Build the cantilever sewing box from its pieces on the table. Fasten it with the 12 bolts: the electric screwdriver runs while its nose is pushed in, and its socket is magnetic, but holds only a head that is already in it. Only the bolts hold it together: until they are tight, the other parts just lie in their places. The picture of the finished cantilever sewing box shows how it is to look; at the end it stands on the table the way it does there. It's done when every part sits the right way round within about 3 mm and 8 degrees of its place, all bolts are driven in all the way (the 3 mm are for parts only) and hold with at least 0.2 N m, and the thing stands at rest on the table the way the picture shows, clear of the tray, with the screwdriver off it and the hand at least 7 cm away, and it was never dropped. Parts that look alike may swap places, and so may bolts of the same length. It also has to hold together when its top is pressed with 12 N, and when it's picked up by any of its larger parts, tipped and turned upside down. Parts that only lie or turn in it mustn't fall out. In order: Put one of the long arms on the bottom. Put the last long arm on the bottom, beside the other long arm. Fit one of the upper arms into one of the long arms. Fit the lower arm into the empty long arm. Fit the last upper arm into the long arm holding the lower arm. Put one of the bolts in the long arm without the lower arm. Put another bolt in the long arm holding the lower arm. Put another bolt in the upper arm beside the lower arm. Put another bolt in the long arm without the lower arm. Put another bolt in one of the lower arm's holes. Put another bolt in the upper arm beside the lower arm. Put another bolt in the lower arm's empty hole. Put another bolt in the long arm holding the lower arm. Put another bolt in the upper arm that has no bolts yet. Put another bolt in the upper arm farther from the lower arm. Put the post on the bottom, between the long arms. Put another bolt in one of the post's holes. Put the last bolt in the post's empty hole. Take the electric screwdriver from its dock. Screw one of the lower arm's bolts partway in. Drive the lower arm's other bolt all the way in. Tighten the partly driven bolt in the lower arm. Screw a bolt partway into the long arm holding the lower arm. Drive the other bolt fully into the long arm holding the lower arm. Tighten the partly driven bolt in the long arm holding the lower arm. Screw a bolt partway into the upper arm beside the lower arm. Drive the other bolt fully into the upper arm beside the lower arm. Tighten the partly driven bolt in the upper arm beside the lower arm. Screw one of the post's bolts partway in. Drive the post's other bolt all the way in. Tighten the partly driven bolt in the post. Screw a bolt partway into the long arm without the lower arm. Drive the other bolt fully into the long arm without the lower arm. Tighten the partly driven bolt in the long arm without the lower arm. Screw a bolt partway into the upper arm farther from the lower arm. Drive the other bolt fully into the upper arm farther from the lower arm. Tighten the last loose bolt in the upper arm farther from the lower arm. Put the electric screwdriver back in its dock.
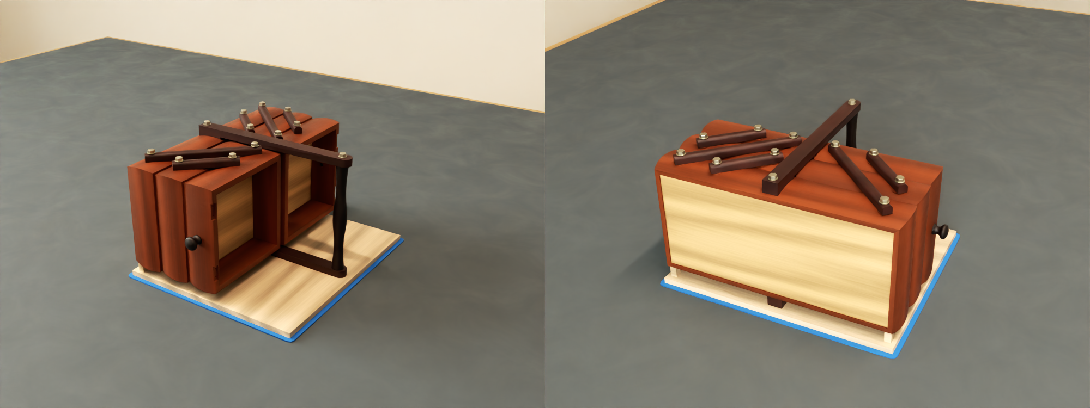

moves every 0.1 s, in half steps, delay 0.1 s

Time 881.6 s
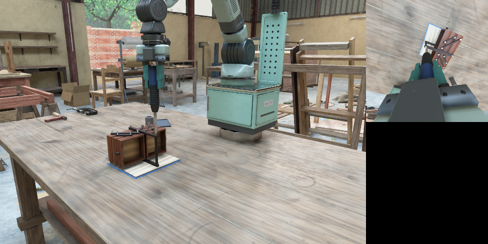C515 R477527467500600500403500525031e528426514

hold
R500492502
R499488502
R499486502
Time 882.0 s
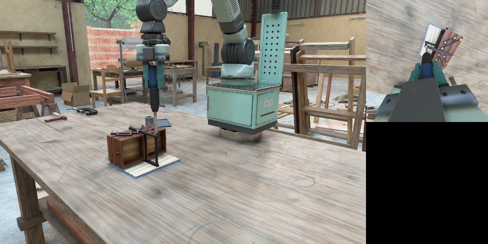C515 R477526467500600499403500525031e528426514

R498488500
R494490493
R491494488
R492498485
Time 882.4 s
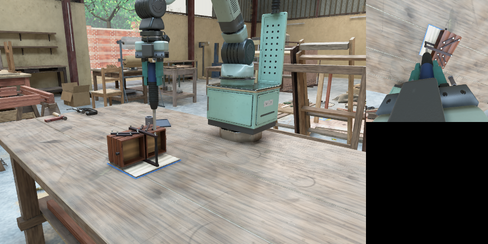C515 R476525466500600499403500525031e528425515

R492498485
R493498489
R494498493
R497498497
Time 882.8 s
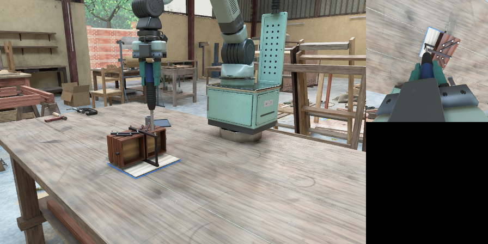C515 R475525463500600499403500525031e527427513

hold
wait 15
R503500503
R505500505
R507500504
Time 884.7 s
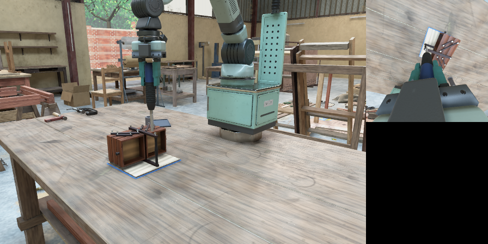C515 R475525463500600499403500525031e527427513

R507500504
R507500504
R505500505
R504500501
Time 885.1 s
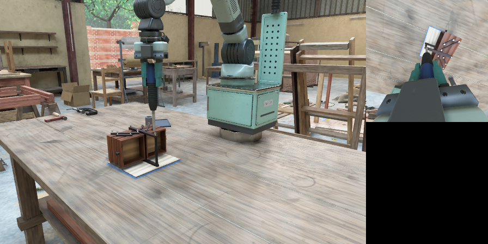C515 R476525464500600499403500525031e528426514

R502500500
R500500500
R498502500
hold
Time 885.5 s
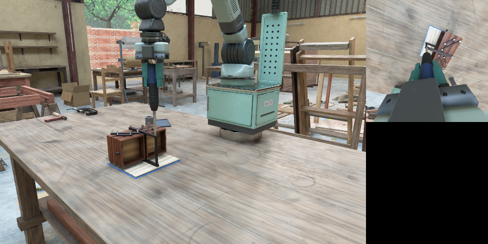C515 R477526464500600499403500525031e528426514

R500500500
R500500500
hold
R500502500
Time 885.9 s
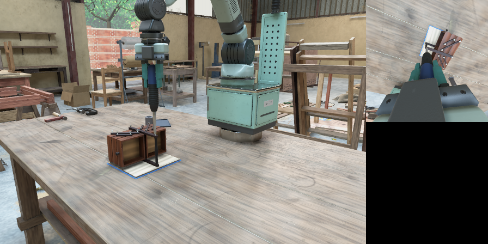C515 R477526465500600499403500525031e528426513

hold
R500498500
hold
hold
